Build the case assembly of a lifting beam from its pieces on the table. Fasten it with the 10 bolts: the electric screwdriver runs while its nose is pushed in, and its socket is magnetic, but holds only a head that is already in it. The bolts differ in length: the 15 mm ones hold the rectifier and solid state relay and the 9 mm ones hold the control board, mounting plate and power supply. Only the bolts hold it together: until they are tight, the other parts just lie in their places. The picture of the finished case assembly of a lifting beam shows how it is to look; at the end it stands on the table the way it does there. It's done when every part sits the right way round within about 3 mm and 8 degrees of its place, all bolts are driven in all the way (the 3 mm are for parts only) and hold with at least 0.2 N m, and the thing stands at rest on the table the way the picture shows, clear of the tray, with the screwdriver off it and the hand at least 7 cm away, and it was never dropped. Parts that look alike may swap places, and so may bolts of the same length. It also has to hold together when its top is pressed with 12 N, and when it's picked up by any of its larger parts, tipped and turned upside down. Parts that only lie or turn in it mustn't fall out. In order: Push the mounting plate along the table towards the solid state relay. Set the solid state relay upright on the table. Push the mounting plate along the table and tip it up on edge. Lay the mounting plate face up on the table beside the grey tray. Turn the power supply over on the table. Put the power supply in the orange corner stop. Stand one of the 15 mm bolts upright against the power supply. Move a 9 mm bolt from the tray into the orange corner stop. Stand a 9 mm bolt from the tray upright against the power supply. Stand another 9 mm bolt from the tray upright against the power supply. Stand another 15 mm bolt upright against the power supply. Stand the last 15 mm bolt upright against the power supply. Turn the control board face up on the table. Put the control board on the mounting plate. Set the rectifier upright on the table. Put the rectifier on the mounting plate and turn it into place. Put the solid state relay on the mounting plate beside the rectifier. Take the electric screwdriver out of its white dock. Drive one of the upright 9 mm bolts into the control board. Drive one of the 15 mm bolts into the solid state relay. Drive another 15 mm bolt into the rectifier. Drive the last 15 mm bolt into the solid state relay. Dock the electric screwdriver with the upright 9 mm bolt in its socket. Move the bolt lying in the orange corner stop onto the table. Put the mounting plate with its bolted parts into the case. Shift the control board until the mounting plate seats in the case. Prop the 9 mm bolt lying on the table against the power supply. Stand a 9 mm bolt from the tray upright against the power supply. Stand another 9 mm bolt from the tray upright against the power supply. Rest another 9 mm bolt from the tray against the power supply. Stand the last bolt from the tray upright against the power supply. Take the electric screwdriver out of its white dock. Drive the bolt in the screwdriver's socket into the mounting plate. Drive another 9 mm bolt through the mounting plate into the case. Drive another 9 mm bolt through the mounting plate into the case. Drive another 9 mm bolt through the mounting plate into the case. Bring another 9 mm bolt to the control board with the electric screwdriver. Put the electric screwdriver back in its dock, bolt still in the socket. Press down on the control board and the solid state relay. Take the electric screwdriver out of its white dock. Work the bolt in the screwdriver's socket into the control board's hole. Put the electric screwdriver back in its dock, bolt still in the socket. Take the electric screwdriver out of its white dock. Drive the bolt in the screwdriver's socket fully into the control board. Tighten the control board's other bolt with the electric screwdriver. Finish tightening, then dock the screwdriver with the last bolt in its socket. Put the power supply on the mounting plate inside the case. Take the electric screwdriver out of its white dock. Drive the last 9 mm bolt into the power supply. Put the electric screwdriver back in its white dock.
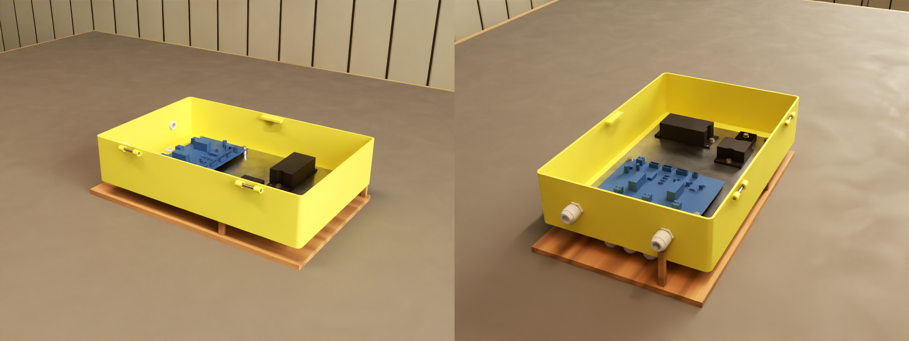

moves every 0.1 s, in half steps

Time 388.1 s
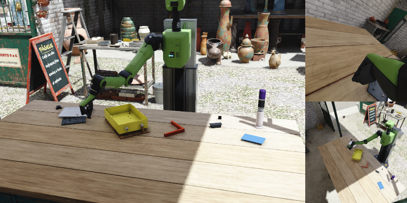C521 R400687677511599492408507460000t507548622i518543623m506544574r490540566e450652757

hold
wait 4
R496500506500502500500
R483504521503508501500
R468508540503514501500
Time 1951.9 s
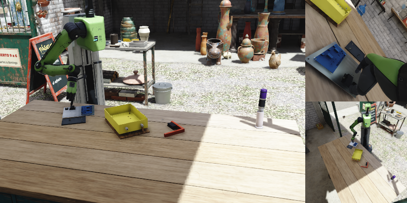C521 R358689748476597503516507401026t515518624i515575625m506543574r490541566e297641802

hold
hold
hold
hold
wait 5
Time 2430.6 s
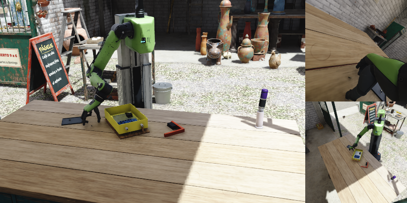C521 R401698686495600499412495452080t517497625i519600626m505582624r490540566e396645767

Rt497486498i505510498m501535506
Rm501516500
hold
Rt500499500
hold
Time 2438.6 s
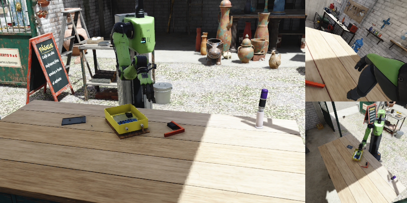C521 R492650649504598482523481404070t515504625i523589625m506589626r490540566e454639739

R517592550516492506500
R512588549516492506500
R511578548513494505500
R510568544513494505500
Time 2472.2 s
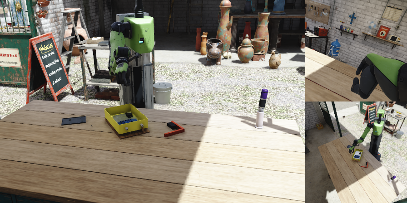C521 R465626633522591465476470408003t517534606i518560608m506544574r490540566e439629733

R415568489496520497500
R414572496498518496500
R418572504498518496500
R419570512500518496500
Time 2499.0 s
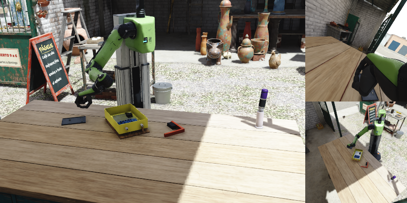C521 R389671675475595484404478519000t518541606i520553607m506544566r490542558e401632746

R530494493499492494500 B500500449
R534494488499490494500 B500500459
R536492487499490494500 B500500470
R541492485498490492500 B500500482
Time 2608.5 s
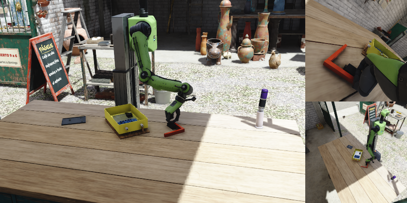C521 R525701678498600500413499451000t518540606i520553607m506544566r490542559e488643733

hold
hold
Rt499502500
hold
hold
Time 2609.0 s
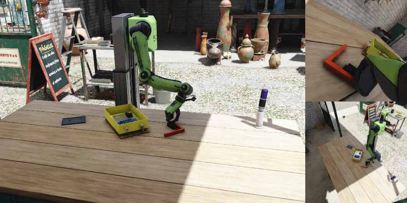C521 R525701678498600500413499451000t518541606i519554607m506544566r490542559e488643733

hold
hold
hold
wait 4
R499500498
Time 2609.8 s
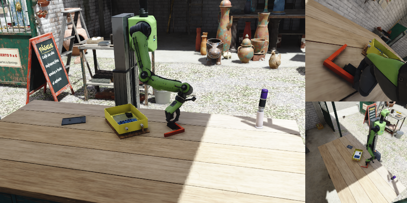C521 R525701678498600500413499451000t518541606i519554607m506544566r490542559e488643733

hold
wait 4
Rt501502499
hold
hold
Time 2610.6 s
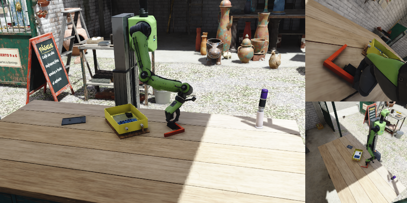C521 R525701677498600500413499451000t518541606i519554607m506544566r490542559e488643733

hold
hold
R499498503
hold
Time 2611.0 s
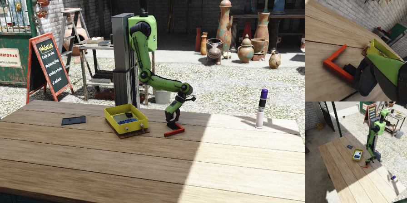C521 R525701678498600500413498451000t518541606i519554607m506544566r490542559e488643733

R501500502
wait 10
Rt500501499i500499499
Rt500501500i500499500
Rt500499500i500501500
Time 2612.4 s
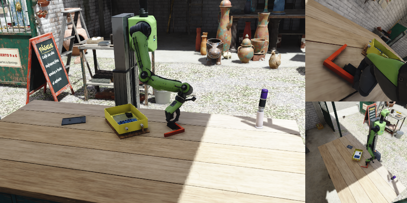C521 R525701678498600500413499451000t518541606i519554607m506544566r490542559e488643733

hold
Ri500501500
Rt500498500i500501500m500500503r500499502
Rm500499505r500499505
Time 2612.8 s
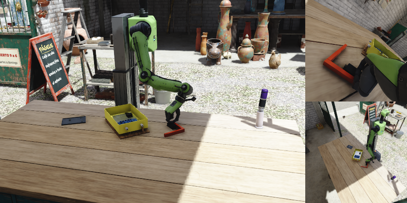C521 R525701678498600500413499451000t518540606i519555607m506544566r490542559e488643733

Ri499501500m500500506r500499505
Rt500497501i499503501m500500505r500499504
Rm500500502r500499503
Rm500500502
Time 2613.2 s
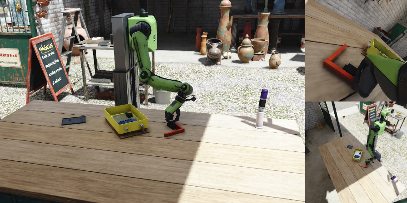C521 R525701678498600500413499451000t518537606i519557608m507543573r490540565e488643733

hold
hold
hold
Rt499499500
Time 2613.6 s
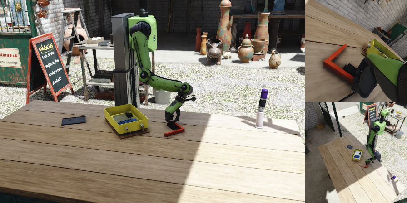C521 R525701678498600500413499451000t518536607i518558608m507543574r490540566e488643733

hold
R500498500
R500494500
R499490503498500501500
R495486509t500501500
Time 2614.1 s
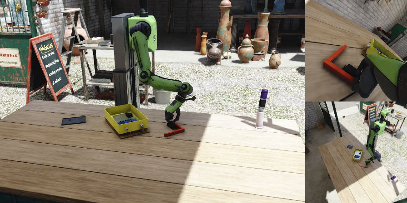C521 R525700678498600500413498451000t517536607i518558608m507543574r490540566e487643733

R493486519499500503500
R491490528499500503500
R490496529499500503500
R493498519
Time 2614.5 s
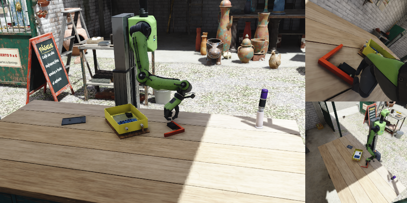C521 R523698683496600498413496451000t517536607i518558608m507543574r490540566e483645734

hold
hold
R500500500
hold
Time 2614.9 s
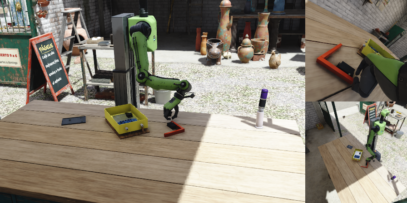C521 R523698683496600498413496451000t517536607i518558608m507543574r490540566e483645735

hold
hold
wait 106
R500494500497498499500
R500486500
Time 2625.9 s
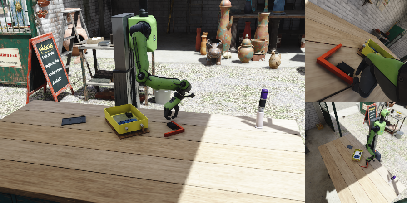C521 R523697683496600497413495450000t517536607i518558608m507543574r490540566e483645735

R501478502495494498500
R501474502491490495500
R498464501486486493500
R497452499481484492500t500498500i500501500
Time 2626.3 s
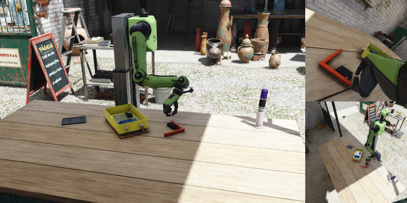C521 R523690683500599490417494444000t517536607i518558608m507543574r490540566e477645734

R498440501477480489500t500497500i499502500
R501432502474480488500
R501430502475480490500i500501500
R500434500479482492500
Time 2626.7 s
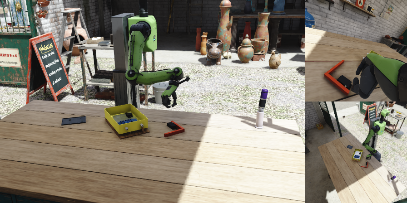C521 R523676683511596473426490434003t517534607i518560608m507544574r490540566e466641730

R500444500481486493500
R500452500484490494500
R501468502489492496500
hold
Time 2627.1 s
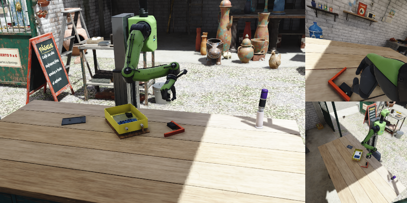C521 R523667682517592465430486430003t517534607i518560608m507544574r490540566e460636726

R500498500
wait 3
B500500498
R496502500500502500500 B500500491
R485504496499506503500 B500500482
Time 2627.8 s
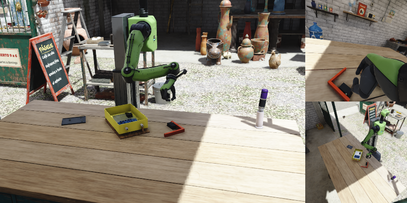C521 R522668682516592465429486431003t517534607i518560608m507544574r490540566e459636726

R472504493497508504500 B500500472
R468506493495510503500 B500500463
R466506494495510503500 B500500454
R467508496495510504500 B500500446
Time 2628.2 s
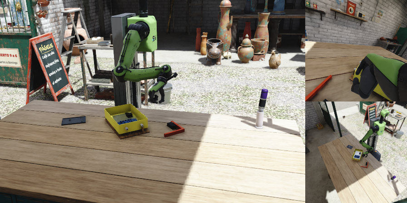C521 R500669676508591460419482444003t517534607i518560608m507544574r490540566e445634728

R468508498495508504500 B500500439
R471508498495508504500 B500500433
R473506499495506504500 B500500428
R476506500497506504500 B500500423
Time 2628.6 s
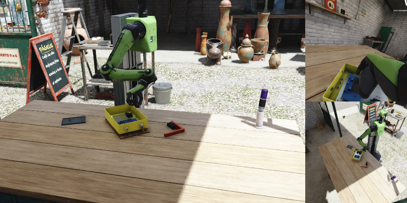C521 R464671674495590457409479465003t517534607i518560608m507544574r490540566e423633735

R479506503497506504500 B500500419
R482506504496506502500 B500500416
R485504505 B500500414
R489502505499502503500 B500500413
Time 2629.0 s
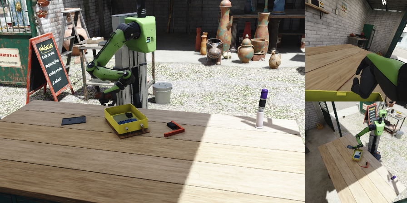C521 R422672681482589459403476492003t517534607i518560608m507544574r490540566e399632750

R495500503 B500500414
B500500415
R502498499 B500500418
R505498497499498498500 B500500421
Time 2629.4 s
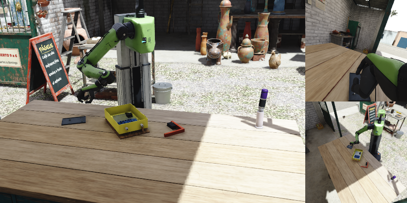C521 R386672698472589465404476516003t517534607i518560608m507544574r490540566e380631770

R509496496 B500500425
R512494492501496497500 B500500431
R515492489501496497500 B500500437
R517492485500494496500 B500500444
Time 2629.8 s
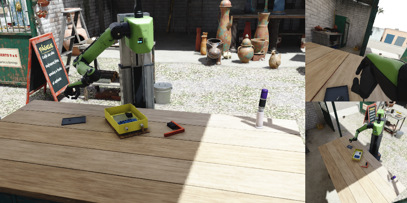C521 R362671716467590471408477533003t517534607i518560608m507544574r490540566e370632789

R518492483500494496500 B500500451
R519492480500494496500 B500500460
R520490477500492496500 B500500468
R522490476499492494500 B500500478
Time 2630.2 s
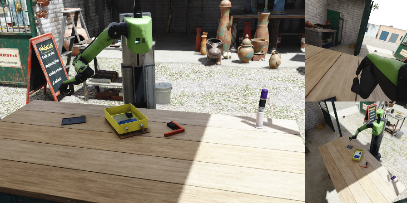C521 R353669726469591473410481539003t517534607i518560608m507544574r490540566e367634799

R521492475499490494500 B500500487
R523494474499490494500
R521494475499490494500
R516494482500492496500
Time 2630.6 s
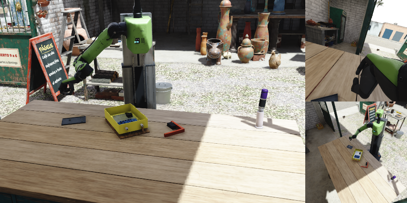C521 R355668723474592471408485536003t517534607i518560608m507544574r490540566e368636798

R510496489
R505498496499498498500
R502500499
hold
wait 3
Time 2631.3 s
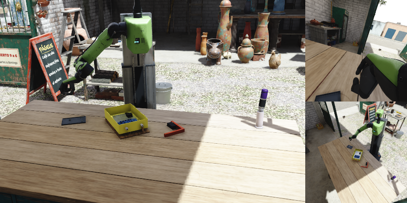C521 R356668722476592470407486533003t517534607i518560608m507544574r490540566e369636797

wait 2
R500502500
R502512499505496497500
R504526498511492495500
R505540496514488493500
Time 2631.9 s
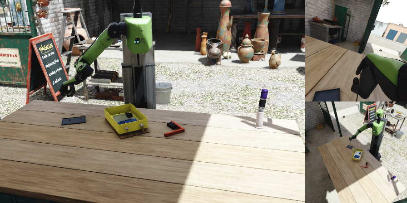C521 R357671722479594474405487529003t517534607i518560608m507544574r490540566e370637797

R506548495518486491500
R509556496520482491500
R511560495522480490500
R513562498522480490500
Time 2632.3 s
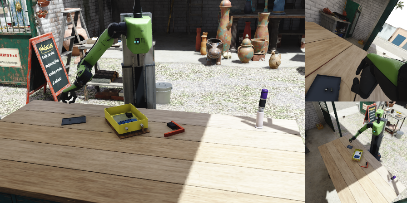C521 R359683721488598487402490515003t517534607i518560608m507544574r490540566e374641797

R515556499519482489500
R515550499517484490500
R513544500515486490500
R511536499513488494500
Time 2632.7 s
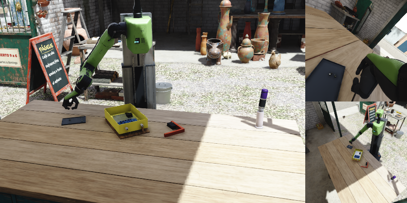C521 R362694722496600498400496503003t517534607i518560608m507544574r490540566e379645796

R509528500508490494500
R504514500
R503504501502498499500
hold
hold
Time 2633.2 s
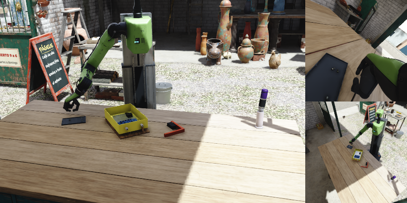C521 R363696722498600501400498499003t517534607i518560608m507544574r490540566e381647796

hold
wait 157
R497496499498498501500
R492490497497498504500
R477486493496494506500
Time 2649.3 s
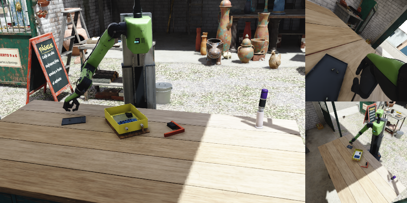C521 R362696722497600500400497498003t517534607i518560608m507544574r490540566e380646797

R458486487494488510500
R440484482489482514500
R427480477486478518500t500498500i499502500
R422474475486474518500t500490500i499511499
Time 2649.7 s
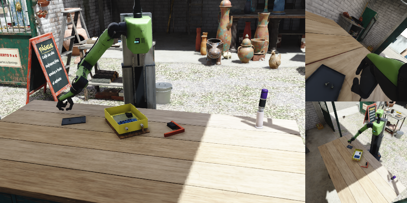C521 R350692718488599493402487488004t517533607i518560608m507544574r490540566e373641799

R423468472487470519500t499483502i498518500
R431462471487468519500t497484508i497524512
R436458468488468517500t497483514i498518515
R445456468490466516500t497487512
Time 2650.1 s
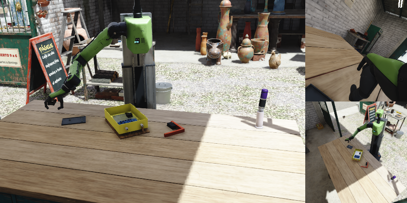C521 R335685711478596480409473468036t515514615i515586619m507544574r490540566e363630802

R452456469490466516500t498492506i500502503
R463454469492464515500t499498501
R469454468493464514500t500499500
R476454467495464513500t502499500
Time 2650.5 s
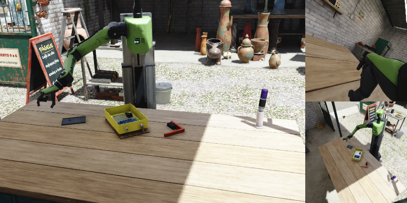C521 R327676704475592469423462448044t513506621i515588622m507544574r490540566e356618803

R482456467497464512500t501499500
R489456468499464512500
R496458469500462509500
R504460471502462508500
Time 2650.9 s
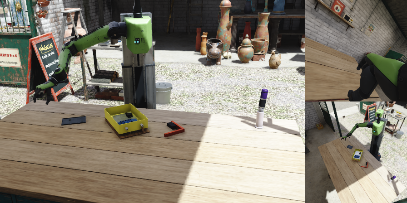C521 R325667697477589461443456431045t514506621i515588622m507544574r490540566e351607801

R511464473502462508500
R517466474503462507500
R520466477505462506500t501500500
R524470480507462506500
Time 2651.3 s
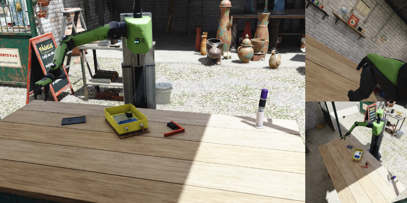C521 R328660692483589458466455417045t514506621i515588622m507544574r490540566e348595798

R527472483507462506500
R531474485509464505500
R534476488510464502500t499500500
R540480490510462502500
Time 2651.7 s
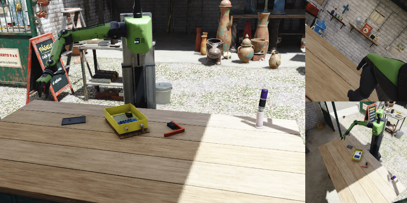C521 R335655689491591460491460409045t515506621i515588622m507544574r490540566e348585793

R541482494512462501500
R543482497514464502500t501500500
R544484499516464501500
R546486503515464499500
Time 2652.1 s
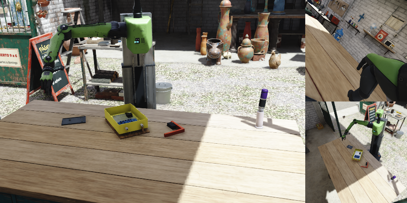C521 R344651688499595468516468407045t515506621i515588622m507544574r490540566e350576787

R547488506515464499500t499500500
R546488509517466499500
R547488511519466498500
R548488513519466498500t500499500
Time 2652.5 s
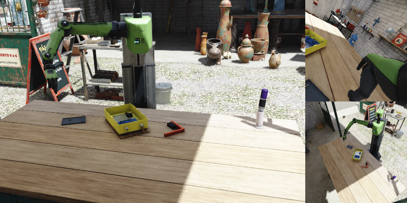C521 R353649691507598480539479410045t514506621i515588622m507544574r490540566e352568780

R550490516520466500500
R546490518522468499500
R543490522521470497500t499500500
R541490521519472498500
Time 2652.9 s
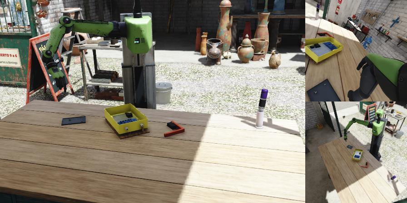C521 R363647695511599496559491420046t514505621i515588622m507544574r490540566e357562773

R535492519517476499500
R527492516514480498500
R522492514513486498500
R513496509508490498500
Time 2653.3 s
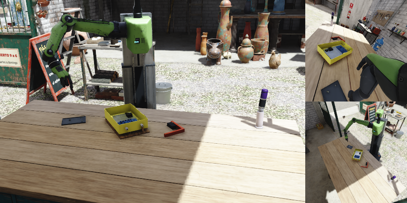C521 R369645699512599508570498429046t513505621i515588622m507544574r490540566e361559768

R506498504
hold
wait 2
B500500499
R495502503500502500500 B500500491
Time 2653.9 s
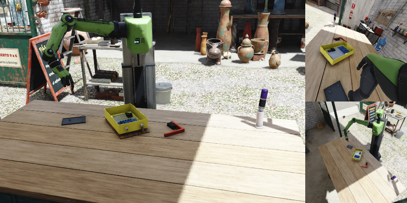C521 R370645700511599510572499430046t513505621i515588622m507544574r490540566e361559767

R476504509499504498500 B500500476
R454508520500508496500 B500500463
R448508525500508496500 B500500464
R476504514 B500500478
